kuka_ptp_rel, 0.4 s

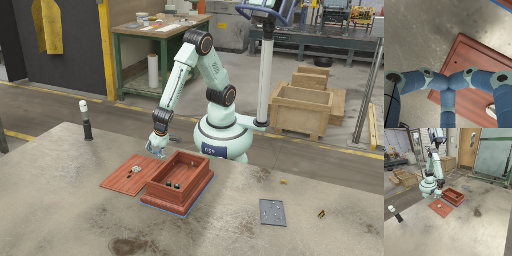R joints 18 20 121 -24 38 10, 316 -190 48, -21 -26 -94, 97 -15 -18, 0, tips 0 -7 132, 7 4 133, -7 4 132. Torso joints 180. Base. Camera 1559 503 907, -82 -34 -45, -39 92 2

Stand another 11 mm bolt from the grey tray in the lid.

PTP_REL {A1 -0.06, A2 1.53, A3 0.15, A4 -1.10, A5 -1.48, A6 0.86}
